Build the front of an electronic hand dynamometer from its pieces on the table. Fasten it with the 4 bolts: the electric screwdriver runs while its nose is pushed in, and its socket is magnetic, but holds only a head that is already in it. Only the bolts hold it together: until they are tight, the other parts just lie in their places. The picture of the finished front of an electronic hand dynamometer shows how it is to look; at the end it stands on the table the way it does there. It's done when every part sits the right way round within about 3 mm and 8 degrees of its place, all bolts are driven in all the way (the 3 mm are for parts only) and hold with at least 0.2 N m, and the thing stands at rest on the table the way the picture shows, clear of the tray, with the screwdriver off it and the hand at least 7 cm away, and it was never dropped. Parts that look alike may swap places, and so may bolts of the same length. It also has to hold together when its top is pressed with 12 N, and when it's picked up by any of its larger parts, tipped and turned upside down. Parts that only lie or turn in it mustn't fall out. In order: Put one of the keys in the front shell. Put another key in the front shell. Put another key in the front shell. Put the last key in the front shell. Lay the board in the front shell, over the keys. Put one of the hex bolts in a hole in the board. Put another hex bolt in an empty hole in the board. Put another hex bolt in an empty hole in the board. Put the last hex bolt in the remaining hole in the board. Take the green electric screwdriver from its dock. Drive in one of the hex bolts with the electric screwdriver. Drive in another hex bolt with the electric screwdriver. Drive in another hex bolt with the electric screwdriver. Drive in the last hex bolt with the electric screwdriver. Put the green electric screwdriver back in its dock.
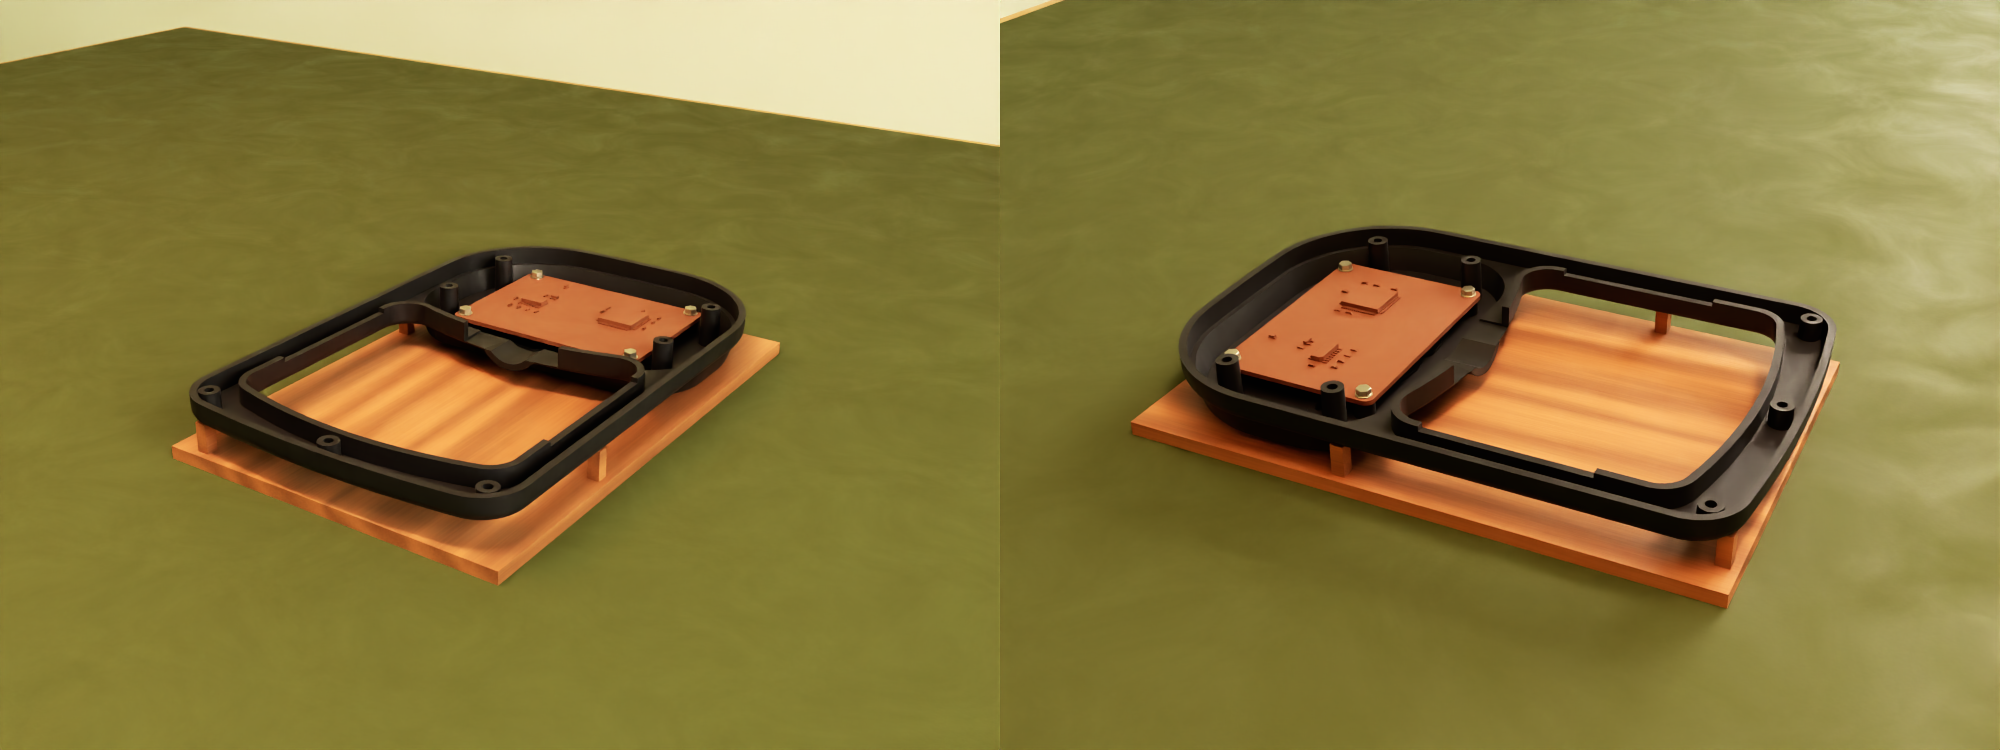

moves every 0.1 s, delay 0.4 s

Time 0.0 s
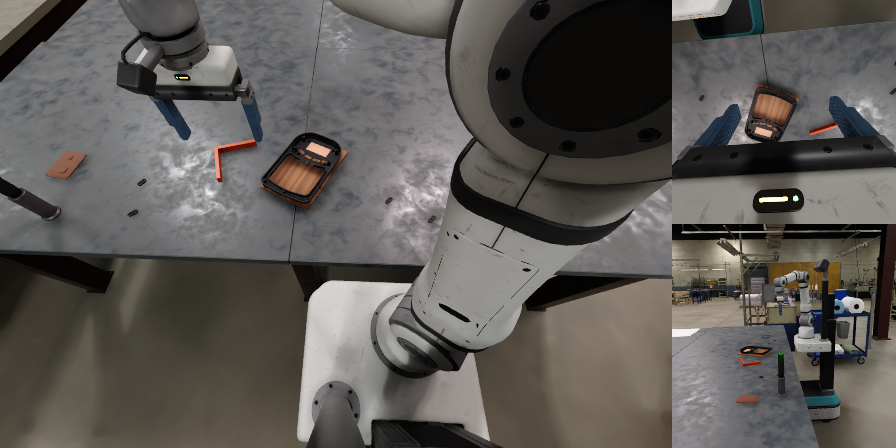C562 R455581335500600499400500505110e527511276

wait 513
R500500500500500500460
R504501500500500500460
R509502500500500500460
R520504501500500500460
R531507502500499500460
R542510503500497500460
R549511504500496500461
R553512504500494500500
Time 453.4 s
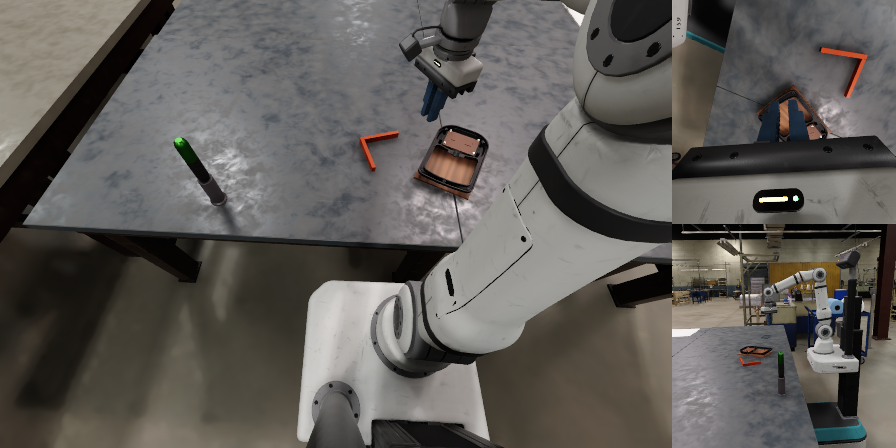C562 R549597366501600500454500589010e541511277

hold
hold
B500500500
hold
hold
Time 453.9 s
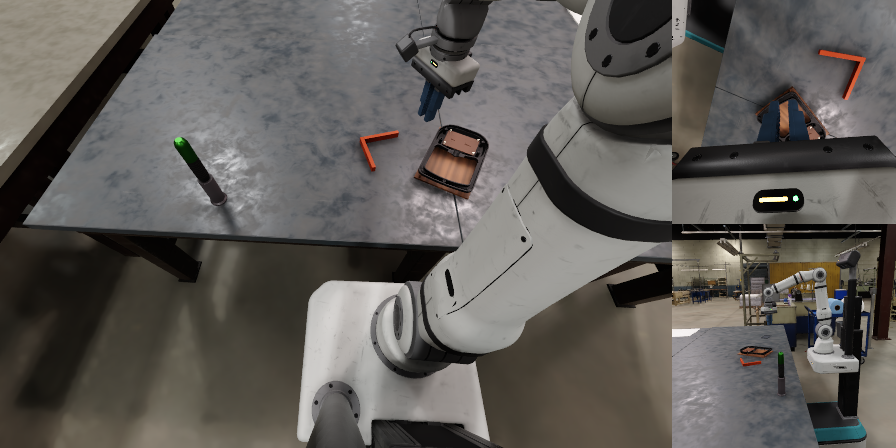C562 R549597366500600500454500589010e541511277

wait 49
R499500500500500500540
R495500500
R489499499
R479499499500498500500
R468499498500496500500
R457498498500492500500
R451497497500488500500
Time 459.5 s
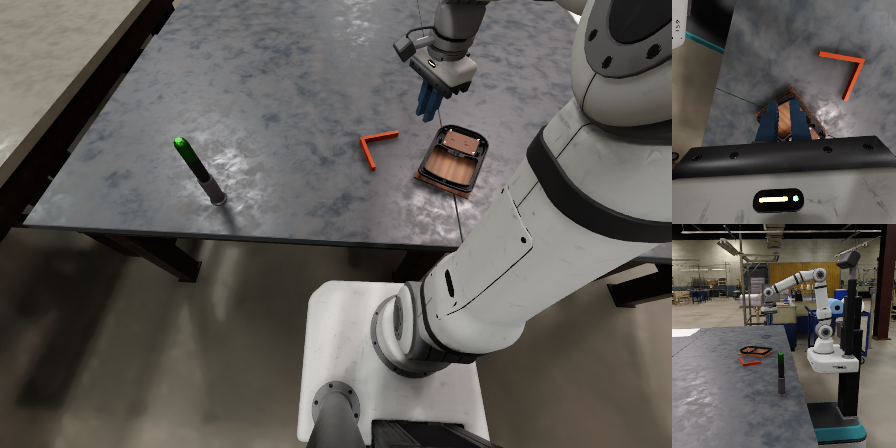C562 R546597366500600500454500589022e541511277

R448498497500482500500
R447499497500477501500
R447499497500474501500
R447499498500473501500
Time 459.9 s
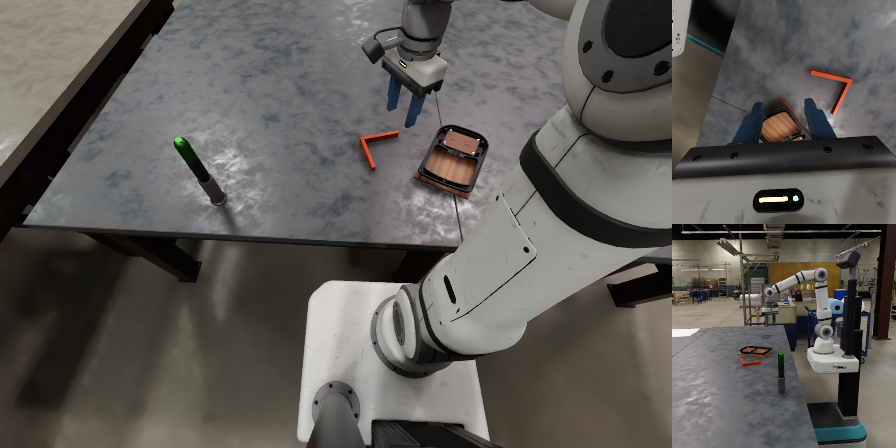C562 R530596365501600500444501583050e539511276

R446499498500472501500
R446499497499472501500
R446498497499472500500
R446498497500472500500
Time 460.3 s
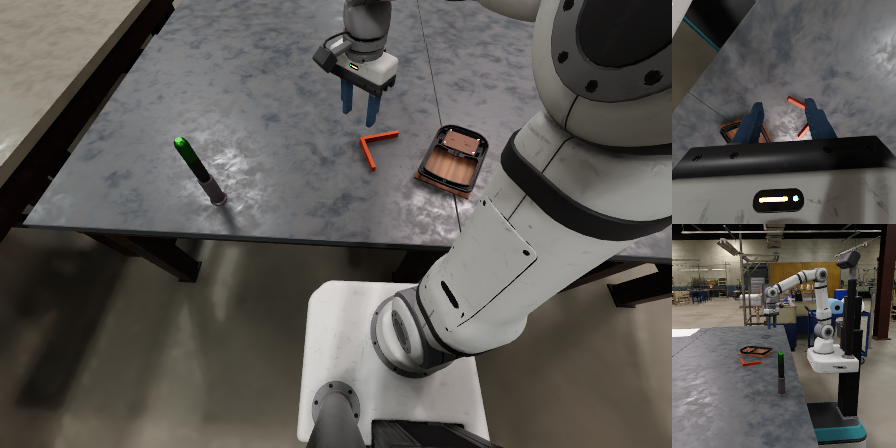C562 R508596364501600500419501559050e536511279

R446498498500471501500
R447499498500471501500
R447499499500472501500
R446499499500472501500
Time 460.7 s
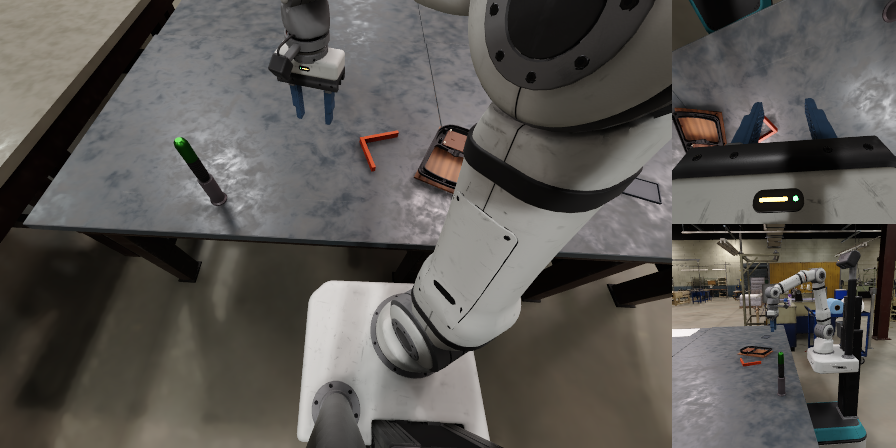C562 R485595363501600500402501522050e529512284

R446498498500472501500
R446498497500473500500
R447499497500473500500
R447501497499474501500
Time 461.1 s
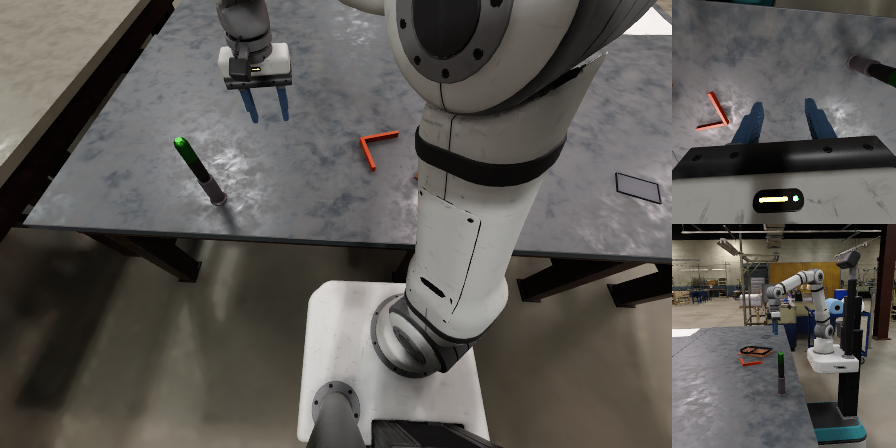C562 R460595362501600500403501475050e520515291

R448504498499478501500
R448508498500482500500
R450514497500487500500
R455521497500492501500
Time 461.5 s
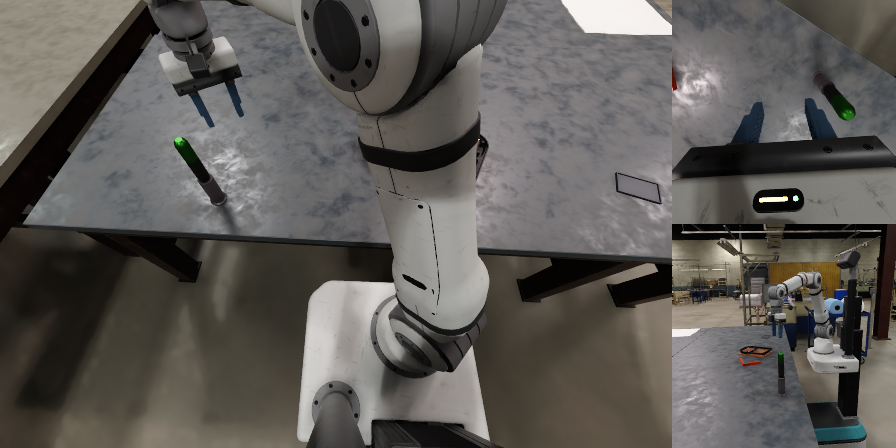C562 R440594361501600500417500444050e507521298

R470530499
R485535499500499501500
R496534499
R499530500
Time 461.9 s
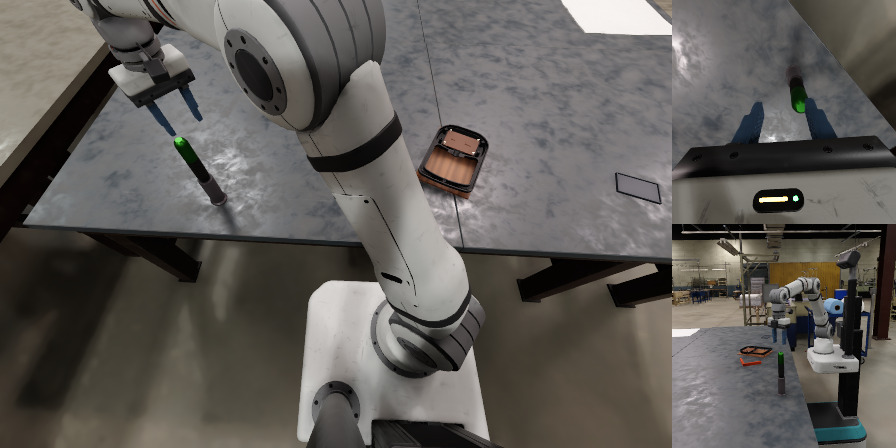C562 R420600360501600499430500429050e492530303

R500525500
R501521500
R501515499
R500510500
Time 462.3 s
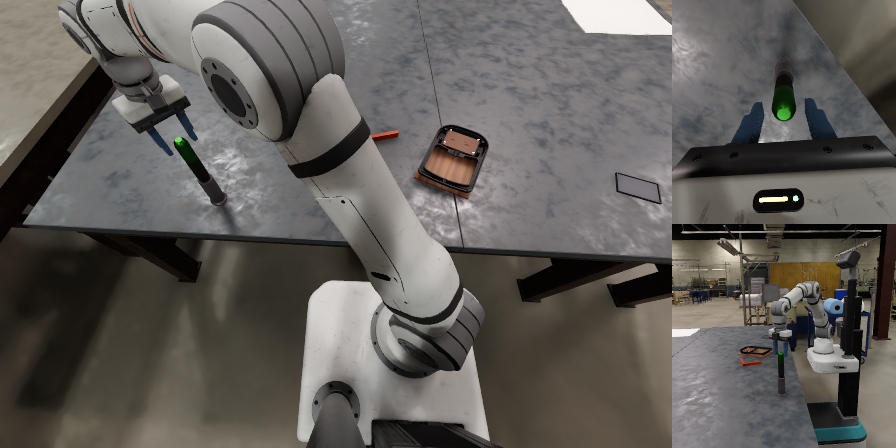C562 R416614360500600499431500428050e488534305

hold
hold
hold
hold
